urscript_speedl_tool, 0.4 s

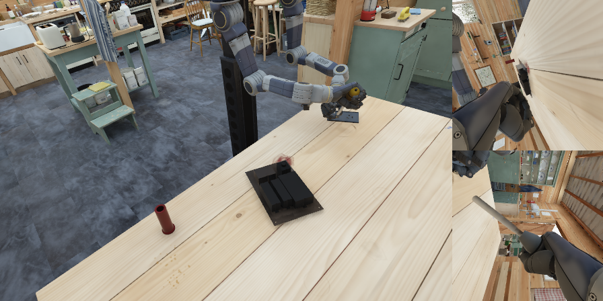R 443 550 865, 72 47 -52, 68 -33 65, 0, tips 36 65 102, 20 36 71, 5 34 71, -9 30 66, -21 29 64. L 415 703 1037, 22 48 -85, 97 -9 21, 0, tips 18 -39 106, 19 -52 108, 7 -45 63, -10 -43 56, -22 -41 51. Base. Camera 1562, -7 62 78, 99 12 0

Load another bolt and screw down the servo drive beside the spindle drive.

speedl(in_tool([0.070, 0.072, 0.037, -0.28, 0.10, -0.01]), a=5) # right
rq_move(255) # right
set_thumb([0.000, 0.000, 0.000]) # right
set_index([0.000, 0.000, 0.000]) # right
set_middle([0.000, 0.000, 0.000]) # right
set_ring([0.000, 0.000, 0.000]) # right
set_little([0.000, 0.000, 0.000]) # right
speedl(in_tool([-0.003, -0.004, 0.003, -0.01, -0.02, -0.01]), a=5) # left
rq_move(255) # left
set_thumb([0.000, 0.000, 0.000]) # left
set_index([0.000, 0.000, 0.000]) # left
set_middle([0.000, 0.000, 0.000]) # left
set_ring([0.000, 0.000, 0.000]) # left
set_little([0.000, 0.000, 0.000]) # left
set_base([0.000, 0.000, 0.000])
